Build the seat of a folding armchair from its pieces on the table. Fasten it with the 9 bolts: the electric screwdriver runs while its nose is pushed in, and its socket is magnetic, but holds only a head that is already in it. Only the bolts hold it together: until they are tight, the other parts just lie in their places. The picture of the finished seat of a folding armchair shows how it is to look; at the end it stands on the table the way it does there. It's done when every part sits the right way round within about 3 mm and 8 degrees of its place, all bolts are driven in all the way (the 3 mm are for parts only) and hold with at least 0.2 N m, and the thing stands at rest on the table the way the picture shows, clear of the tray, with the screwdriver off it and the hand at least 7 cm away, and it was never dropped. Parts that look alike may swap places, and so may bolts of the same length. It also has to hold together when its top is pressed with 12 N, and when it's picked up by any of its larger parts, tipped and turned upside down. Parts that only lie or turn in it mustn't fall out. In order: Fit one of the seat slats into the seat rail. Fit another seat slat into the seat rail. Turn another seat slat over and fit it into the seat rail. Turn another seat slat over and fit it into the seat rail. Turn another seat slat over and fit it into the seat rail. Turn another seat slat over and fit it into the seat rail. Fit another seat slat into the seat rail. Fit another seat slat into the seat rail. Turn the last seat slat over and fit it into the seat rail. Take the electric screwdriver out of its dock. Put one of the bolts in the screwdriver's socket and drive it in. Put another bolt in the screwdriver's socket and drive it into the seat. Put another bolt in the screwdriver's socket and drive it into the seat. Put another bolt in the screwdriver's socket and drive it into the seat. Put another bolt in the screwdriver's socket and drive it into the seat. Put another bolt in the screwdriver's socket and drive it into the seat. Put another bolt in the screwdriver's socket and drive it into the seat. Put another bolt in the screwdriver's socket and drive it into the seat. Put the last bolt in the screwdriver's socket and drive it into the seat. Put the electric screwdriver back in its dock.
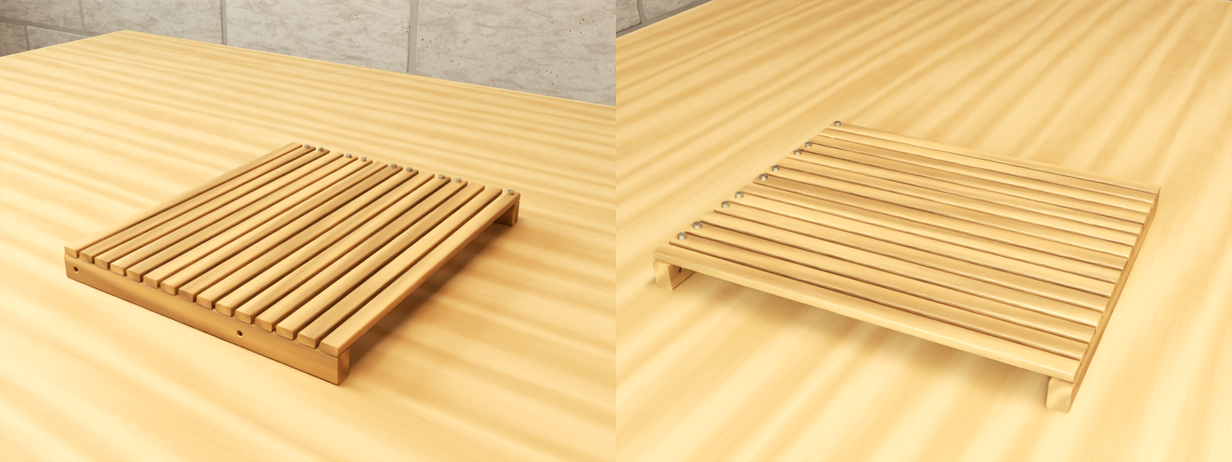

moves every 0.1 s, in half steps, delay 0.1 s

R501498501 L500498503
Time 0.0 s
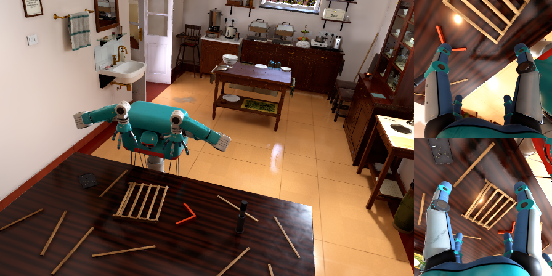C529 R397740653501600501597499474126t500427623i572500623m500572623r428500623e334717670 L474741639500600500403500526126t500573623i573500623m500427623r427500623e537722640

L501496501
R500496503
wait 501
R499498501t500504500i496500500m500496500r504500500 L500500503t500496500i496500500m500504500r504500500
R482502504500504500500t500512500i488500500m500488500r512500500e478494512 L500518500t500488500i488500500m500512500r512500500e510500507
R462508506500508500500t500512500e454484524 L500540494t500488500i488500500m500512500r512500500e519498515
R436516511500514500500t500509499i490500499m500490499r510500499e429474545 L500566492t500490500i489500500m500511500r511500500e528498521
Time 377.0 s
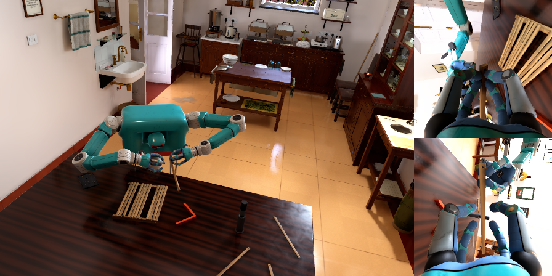C529 R455755624591531526540434437036t500475623i525500623m500525623r476500623e342766630 L468760643408531475502567575011t500513622i511500619m500488619r486500622e568721703

hold
hold
hold
hold
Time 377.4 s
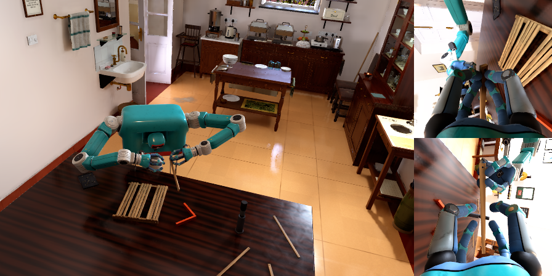C529 R455755624591531526540434437036t500475623i525500623m500525623r476500623e342766630 L468760643408531475502567575011t500513622i511500619m500488619r486500622e568721703

hold
hold
hold
hold
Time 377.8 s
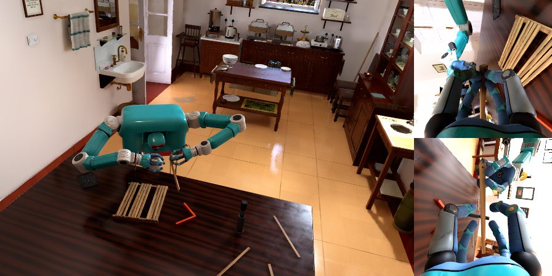C529 R455755624591531526540434437036t500475623i525500623m500525623r476500623e342766630 L468760643408531475502567575011t500513622i511500619m500488619r486500622e568721703

hold
hold
hold
hold
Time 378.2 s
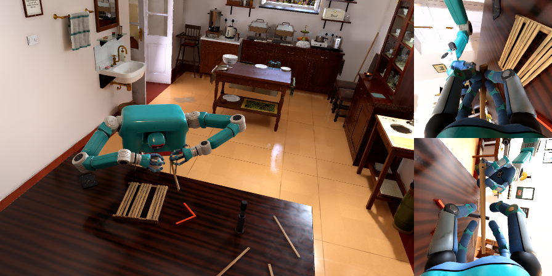C529 R455755624591531526540434437036t500475623i525500623m500525623r476500623e342766630 L468760643408531475502567575011t500513622i511500619m500488619r486500622e568721703

hold
hold
hold
hold
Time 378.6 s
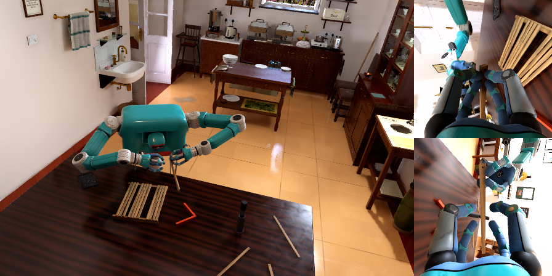C529 R455755624591531526540434437036t500475623i525500623m500525623r476500623e342766630 L468760643408531475502567575011t500513622i511500619m500488619r486500622e568721703

hold
R507498504
R522502509
R535508514497502500500
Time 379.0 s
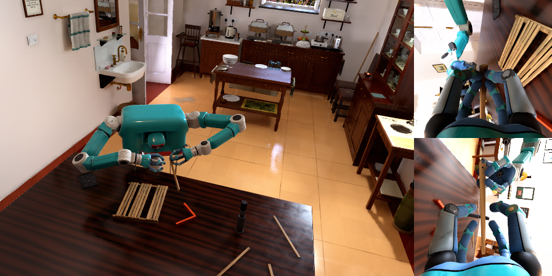C529 R456755624591531526540434437036t500475623i525500623m500525623r476500623e343766630 L468760643408531475502567575011t500513622i511500619m500488619r486500622e568721703

R543512517
R541508517496502498500
R532506514
R527506511
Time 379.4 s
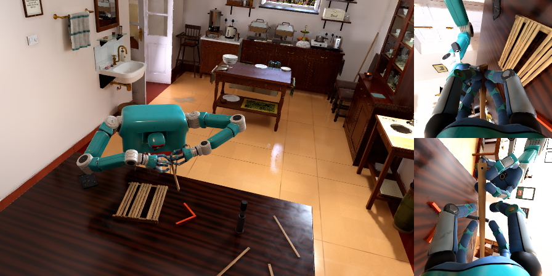C529 R464758627592531524539432438036t500475623i525500623m500525623r476500623e349766629 L468760643408531475502567575011t500513622i511500619m500488619r486500622e568721703

R522504506
R515502505
R507500504
hold
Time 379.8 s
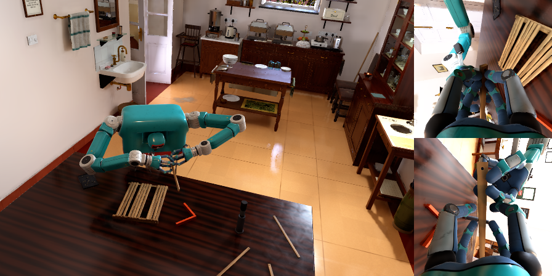C529 R469760628592531524539432438036t500475623i525500623m500525623r476500623e353767628 L468760643408531475502567575011t500513622i511500619m500488619r486500622e568721703

hold
R499496501t500509500i491500500m500491500r509500500
Rt500502499i496500499m500497499r504500499
Rt500503499i494500498m500494498r506500498
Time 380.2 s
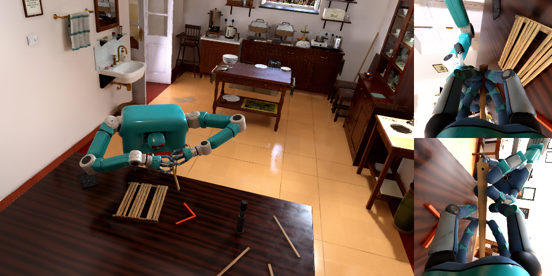C529 R469760629592531524539432438028t500480623i521500624m500521624r479500624e353767628 L468760643408531475502567575011t500513622i511500619m500488619r486500622e568721703

Rt500503499i495500498m500495498r505500498
hold
hold
hold
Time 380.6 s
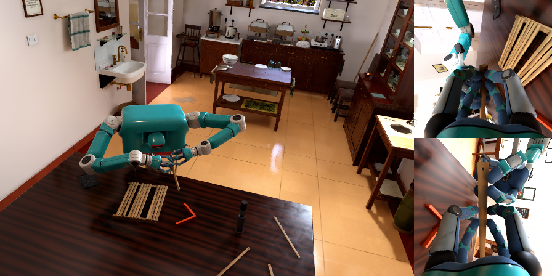C529 R469760629592531524539432438022t500482622i517500622m500517622r482500622e353767628 L468760643408531475502567575011t500513622i511500619m500488619r486500622e568721703

hold
hold
hold
hold
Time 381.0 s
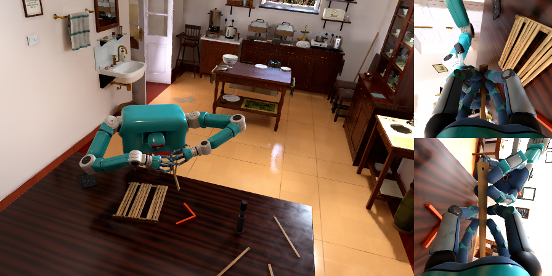C529 R469760629592531524539432438022t500482623i517500622m500517622r482500622e353767628 L468760643408531475502567575011t500513622i511500619m500488619r486500622e568721703

Rt500504498i494500498m500494498r507500497 Lt500487492i484500491m500516491r521500487
Rt500510496i486500494m500486494r515500493 Lr521500486
Rt500515492i478500488m500479488r523500487 Lt500488492i485500491m500515491r520500487
Rt500515491i478500486m500479487r523500486 Lt500496496i494500497m500506496r510500493
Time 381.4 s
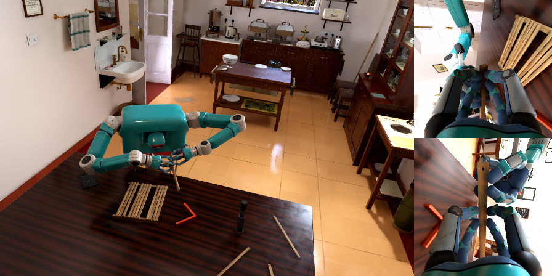C529 R469760629592531524539432438018t500484622i515500622m500515621r484500622e353767628 L468760643408531475502567575011t500513622i511500619m500488619r486500622e568721703

Rt500514492i479500487 Lt500509500i509500502m500491502r495500499
Rm500480488 Lt500516502i518500504m500483504r486500501
Rr522500487 Lt500516502i520500504m500481504r484500501
Lt500509502i513500503m500487503r488500502
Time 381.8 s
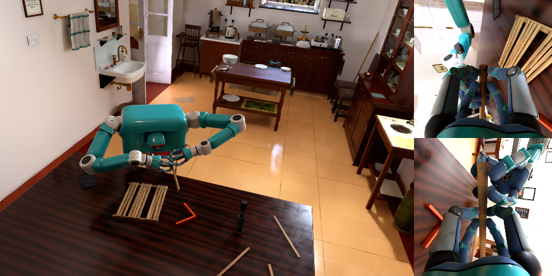C529 R469760629592531524539432438017t500484622i514500621m500514621r484500621e353767628 L468760643408531475502567575033t500524622i522500622m500478622r478500622e568721703

Ri480500488 Li505500501m500495501r495500501
Lm500496500
Lm500496501
Lm500496501
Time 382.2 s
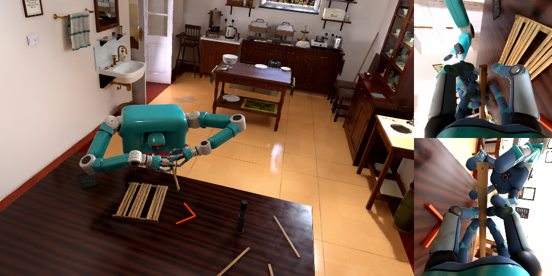C529 R469760628592531524539432438017t500484622i514500621m500514621r484500621e353767628 L468760643408531475502567575044t500530624i530500623m500472623r470500623e568721703

Lm500496501
Lm500496501
hold
Lm500495501
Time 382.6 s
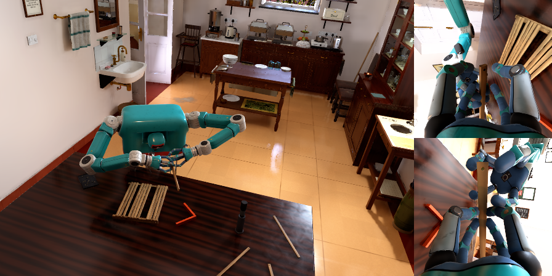C529 R469760628592531524539432438017t500484622i514500621m500514621r484500621e353767628 L468760643408531475502567575045t500530624i530500623m500472623r470500623e568721703

hold
hold
Lm500495501
hold
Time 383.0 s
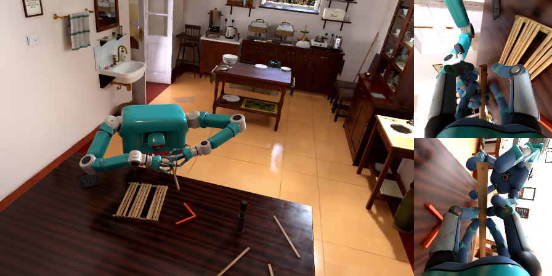C529 R469760628592531524539432438017t500484622i514500621m500514621r484500621e353767628 L468760643408531475502567574045t500530624i530500623m500472623r470500623e568721703

Lm500495501
hold
Lm500494501
hold
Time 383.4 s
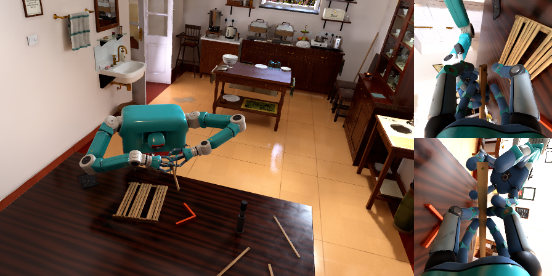C529 R469760628592531524539432438017t500484622i514500621m500514621r484500622e353767628 L468760643408531475502567574045t500530624i530500623m500472623r470500623e568721704

hold
hold
Rm499480488
Rm499480488
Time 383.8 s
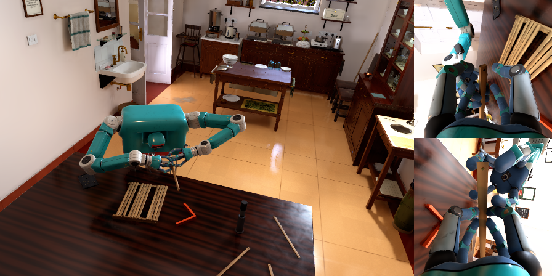C529 R469760628592531524539432438017t500484622i514500621m500514621r484500622e353767628 L468760643408531475502567574046t500530624i530500623m500471623r470500623e568721704

Rm499480488 Lm500495502
Rm499480488
Rm499480488
Rm499481488 Lm500495501
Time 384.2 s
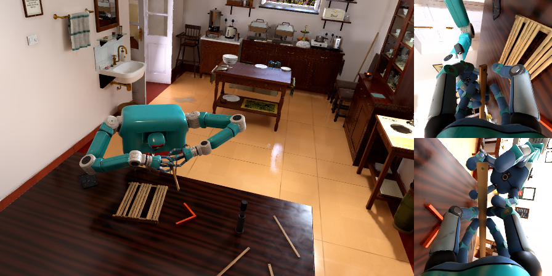C529 R469760628592531524539432438017t500484622i514500621m500514621r484500622e353767628 L468760643408531475502567574046t500530624i530500623m500471624r470500623e568721704

Rm499481488 L507494502
Rm499480488 L522486506
Rm499481489 L545480513500500497500
Rm499481489 L566474523499502496500m500499500
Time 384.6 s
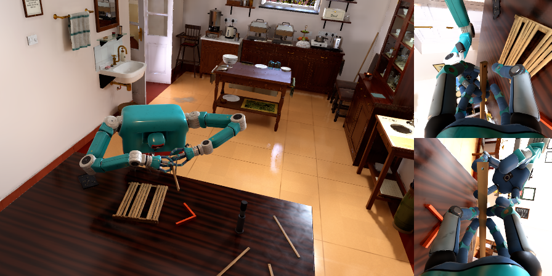C529 R469760629592531524539432438017t500484622i514500621m500514621r484500621e353767628 L472758643409531475502567575049t500530624i530500623m500467624r470500623e569721706

R492494500m499481489 L570478527495504491500t500502500i502500500m500500499r498500500
R475488494496500501500m499481489 L562494524487508477500m500501499
R462494486482494504500m499481489 L550510521480514464500m500501499
R465508481459484509500m499481489e479476495 L540520520476518457500
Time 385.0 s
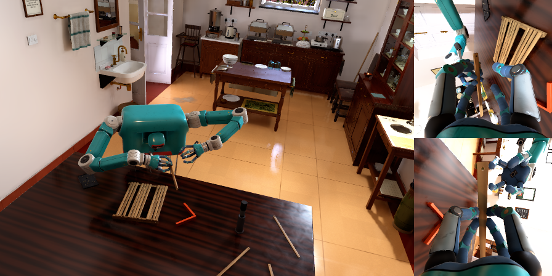C529 R467759628592532524540431439017t500484622i514500621m500514621r484500621e351767629 L485756648411538475510570571051t500531624i531500623m500467624r469500623e572715719

R472520479440476512500m499481489 L538526519474522453500
R475524477433470514500m499481489 L535526519475526450500
R472528477433464516500m499481489 L533526521477530450500
R474530478434460518500m499481489 L532528519479532451500
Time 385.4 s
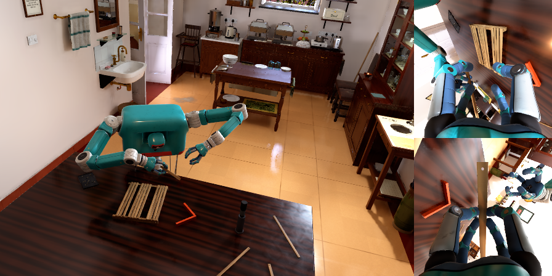C529 R459765623583550522554417484017t500484622i514500621m500514621r484500621e348762627 L494763653427566480550571550050t500532624i532500623m500468623r468500623e571710723

R475530479436458517500m499481489 L533528518480534453500
R474528478439454517500m499481489 L533528518484536454500
R474528478442452517500m499481489 L532526519489538453500
R477528478446448518500m499481489 L533528518490540454500
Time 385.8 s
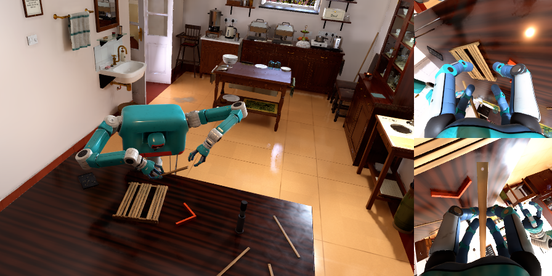C529 R453772618569570519559430540017t500484622i514500621m500514621r484500621e349756626 L502770657450585486582552523050t500532624i532500623m500468623r468500623e569707722

R478528480447444520500m499481489 L533528518493542455500
R478526480450442520500m499481489e514470492 L532530519497542456500
R475528479454440521500m499481489 L529530519500542459500
R474528478458438523500m499481489 L529528519501542460500
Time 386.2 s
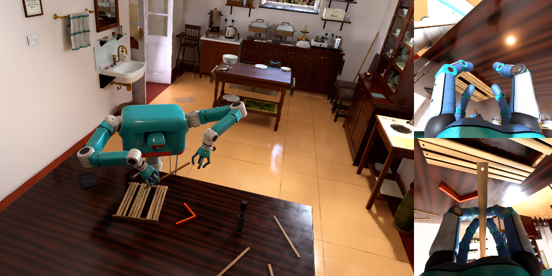C529 R448780612551585514540462583017t500484622i514500621m500514621r484500621e352751624 L510778661478597494597522493050t500532624i532500623m500468623r468500623e567704718

R478528480461436523500m499481489 L525522518504538466500
R478528480464434523500m499481489 L518516513504528475500
R475528479468432525500m499481489 L511510509502516484500
R472528479474432528500m499481489 L504502504502506493500
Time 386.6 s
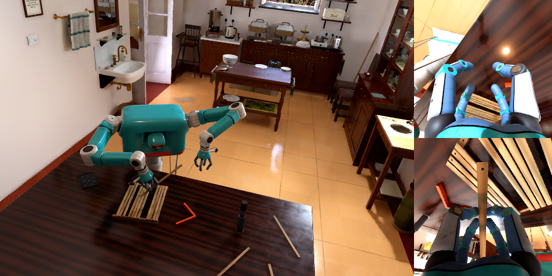C529 R442787607530595508498493600017t500484622i514500621m500514621r484500621e357747623 L516783664499600499595501469050t500532624i532500623m500468623r468500623e565704712

R474528481478432526500m498481489 L500498503501502499500
R476528481482432528500m498481489
R479522481487440524500m498481489
R486516485492454518500m498481489
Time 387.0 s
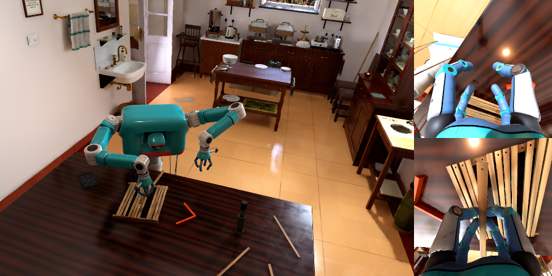C529 R436795602508600502450502586017t500484622i514500621m500514621r485500621e362745622 L516784664501600500594499467050t500532624i532500623m500468623r468500623e565704711

R490508490495472513500m498481489
R496500498497488506500m498481489
Rm498481489
Rm498481489
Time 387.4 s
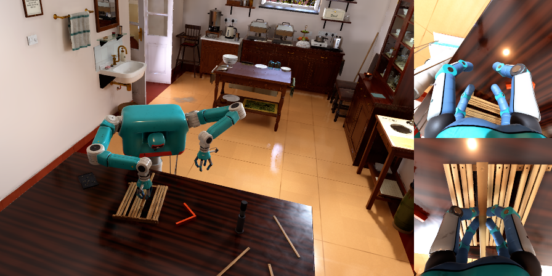C529 R435797600500600500435500576017t500484622i514500621m500514621r485500621e365744622 L516784664500600500594500467050t500532624i532500623m500468623r468500623e565704711

Rm498481489
Rm498481489
Rm498481489
Rm498481489
Rm498481489
Rm498481489
Rm498481489
Rm498481489
Rm498481489
Rm498481489
Rm498481489
Rm498481489
Rm498481489
Rm498481489
Rm498481489
Rm498481489
Rm498481489
Rm498481489
Rm498481489
Rm498481489
Rm498481489
Rm498481489
Rm498481489
Rm498481489
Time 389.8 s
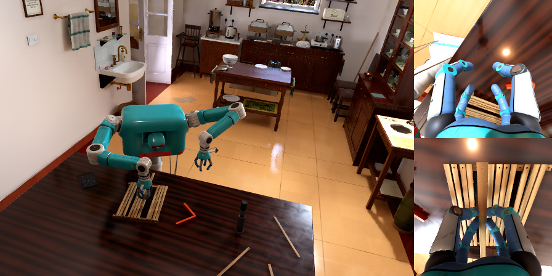C529 R435797600500600499435501576017t500484622i514500621m500514621r485500621e365744622 L516784664500600500594500467050t500532624i532500623m500468623r468500623e565704711

Rm498481489
Rm498481489
Rm498481489
Rm498481489
Rm498481489
Rm498481489
Rm498481489
Rm498481489
Rm498481489
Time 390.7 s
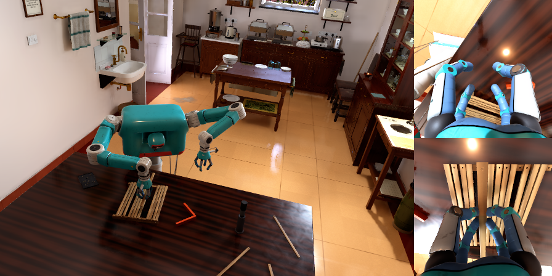C529 R435797600500600499435501576017t500484622i514500621m500514621r485500621e365744622 L516784664500600500594500467050t500532624i532500623m500468623r468500623e565704711

Rm498481489
Rm498481489
Rm498481489
Rm498481489
Rm498481489
Rm497481489
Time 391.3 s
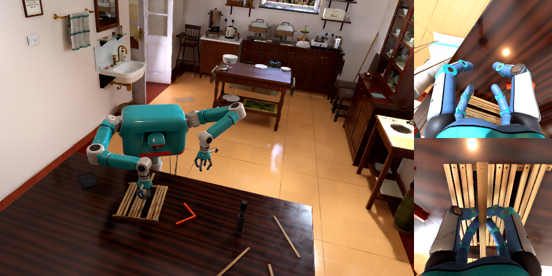C529 R435797600500600499435501576017t500484622i514500621m500514621r485500621e365744622 L516784664500600500594500467050t500532624i532500623m500468623r468500623e565704711

Rm497481489
Rm497481489
Rm497481489
Rm497481489
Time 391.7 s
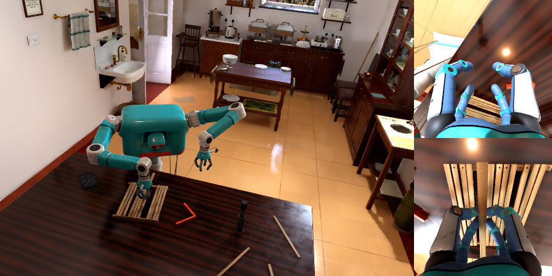C529 R435797600500600499435501576017t500484622i514500621m500514621r485500621e365744622 L516784664500600500594500467050t500532624i532500623m500468623r468500623e565704711

Rm497481489
Rm497481489
Rm497481489
Rm497481489
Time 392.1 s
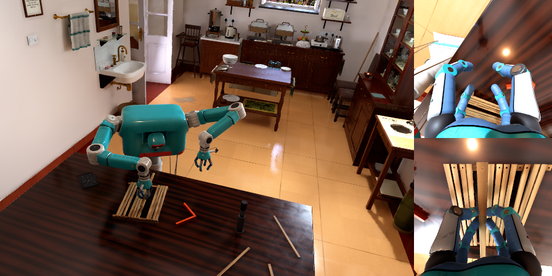C529 R435797600500600499435501576017t500484622i514500621m500514621r485500621e365744622 L516784664500600500594500467050t500532624i532500623m500468623r468500623e565704711

Rt499512493i482500489m497482490r520500488
R499512501499500501500t499509496i486500493m497487494r515500492
R497530500496500501500t500507497i490500495m497490495r512500494
R496546501493500501500t500505497i492500496m497492496r510500495
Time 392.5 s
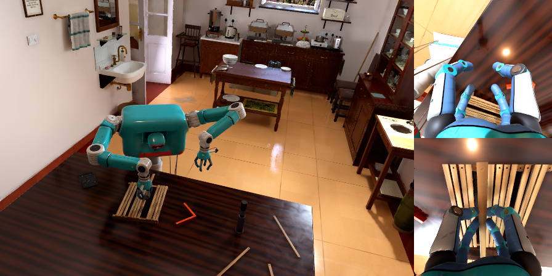C529 R434799600500600499435501576017t500484622i514500621m500515621r484500622e365745622 L516784664500600500594500467050t500532624i532500623m500468623r468500623e565703711

R497556503490500501500t500504498i494500497m498494497r508500496e497520503
R498552504493500501500i495500498m498495498r507500497
R499536501496502501500t500503499i496500498m498496498
R497528500m498496498r506500497
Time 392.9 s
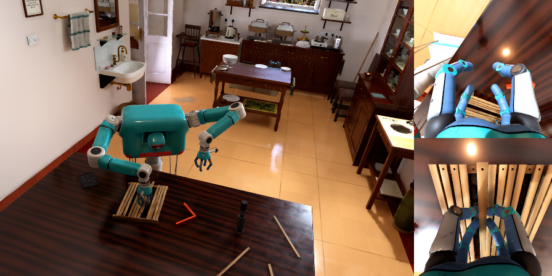C529 R434810600499600493435504576019t500483622i515500622m500515622r484500622e365749623 L516784664500600500594500467050t500532624i532500623m500468623r468500623e565703711

R499522501t500502499i497500498m498496498
R500512503i497500499m498497499r505500498
Rm498497499
Rm498497499
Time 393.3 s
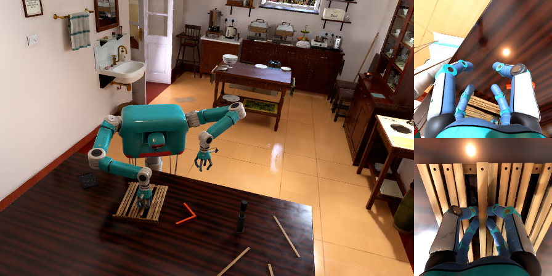C529 R434815600499600493436505577019t500483622i516500622m500516622r483500622e365752623 L516784664500600500594500467050t500532624i532500623m500468623r468500623e565703711

Rm498497499
Ri497500499m498497499
Rm498497499r505500498
Rm498497498
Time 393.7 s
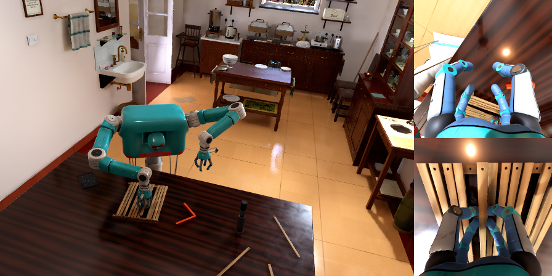C529 R434815600499600493436505577020t500483622i516500622m500516622r483500622e365752623 L516784664500600500594500467050t500532624i532500623m500468623r468500623e565703711

Rm498497498
Rm498497498
Rm498497499
Rm498497499
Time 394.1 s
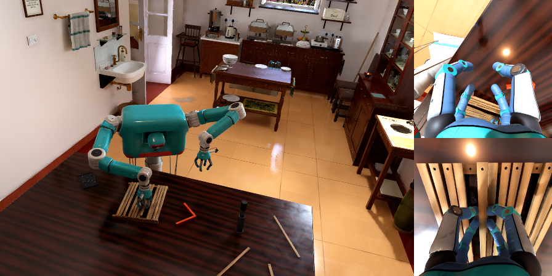C529 R434815600499600493436505577020t500483622i516500622m500516621r483500622e365752623 L516784664500600500594500467050t500532624i532500623m500468623r468500623e565703711

Rm498497499
Rm498496499
Rt500502500m498496499
Rm498497498
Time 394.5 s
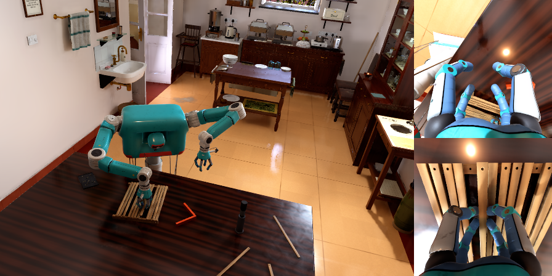C529 R434815600499600493436505577020t500483622i516500622m500516622r483500622e365752623 L516784664500600500594500467050t500532624i532500623m500468623r468500623e565703711

Rm498497498
Rt500502499m498497499
Rm498497499
Rm498497499
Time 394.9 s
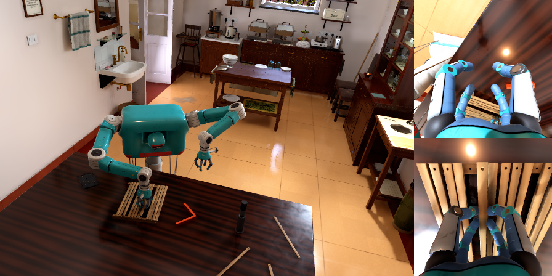C529 R434815600499600493436505577020t500483623i516500622m500516622r483500622e365752623 L516784664500600500594500467050t500532624i532500623m500468623r468500623e565703711

Rm498496499
Rm498496499
Rm498496499
Rm498497498r504500498
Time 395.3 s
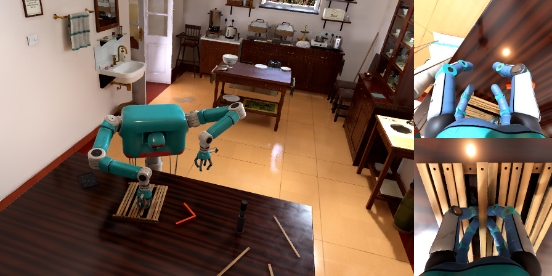C529 R434815600499600493436505577020t500483622i516500622m500516622r483500622e365752623 L516784664500600500594500467050t500532624i532500623m500468623r468500623e565703711

Rm498497498
Rm498497498
Rm498497499r505500498
Rm498497499
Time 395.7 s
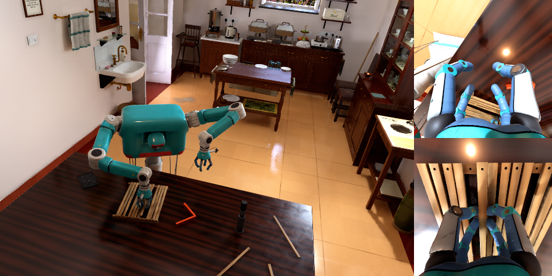C529 R434815600499600493436505577020t500483622i516500622m500516622r483500622e365752623 L516784664500600500594500467050t500532624i532500623m500468623r468500623e565703711

Rm498497499
Rm498496499
Rm498496499
Rm498496498
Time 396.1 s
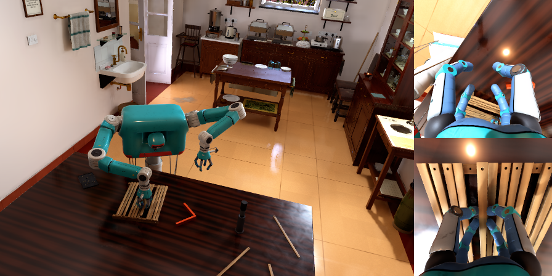C529 R434815600499600493436505577020t500483622i516500622m500516622r483500622e365752623 L516784664500600500594500467050t500532624i532500623m500468623r468500623e565703711

Ri496500498m498496498
Rm498497498r504500498
Rm498497499r504500499
Rm498497499
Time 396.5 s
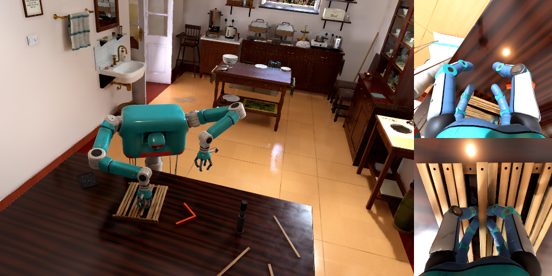C529 R434815600499600493436505577020t500483622i516500622m500516622r483500622e365752623 L516784664500600500594500467050t500532624i532500623m500468623r468500623e565703711

Ri497500499m498497499r505500498
Rm498496499
Rm498496499
Rm498496498r504500498
